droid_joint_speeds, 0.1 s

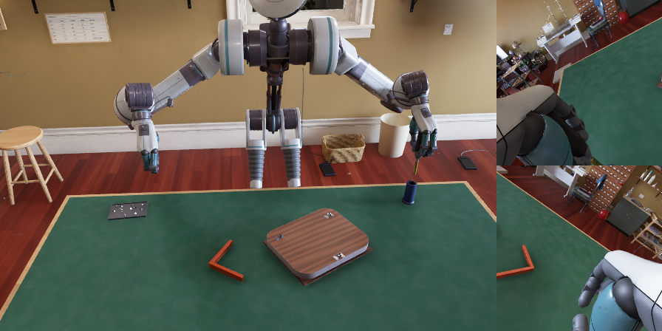R joints 32 57 11 122 60 -90 17, 594 -454 1039, -5 3 -100, 100 9 -5, 4, tips 24 41 132, 27 75 134, 9 54 91. L joints -1 48 39 138 47 -88 28, 461 504 996, 4 1 -100, -96 -27 -4, 23, tips 21 -36 153, 34 -80 155, 9 -80 154. Torso joints 476. Base. Camera 1793 -144 1795, -85 0 -53, 2 100 -3

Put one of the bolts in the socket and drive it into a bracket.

[-0.30, -0.08, 0.13, -0.07, -0.37, -0.29, 0.81, 1.00, 0.000, 0.000, 0.000, 0.000, 0.000, 0.000, 0.000, 0.008, -0.020, 0.00, 0.00, 0.00, 0.00, 0.00, 0.00, 0.00, 0.93, 0.000, 0.000, 0.000, 0.000, 0.000, 0.000, 0.000, 0.000, 0.000, 0.000, 0.000, 0.000, 0.00]
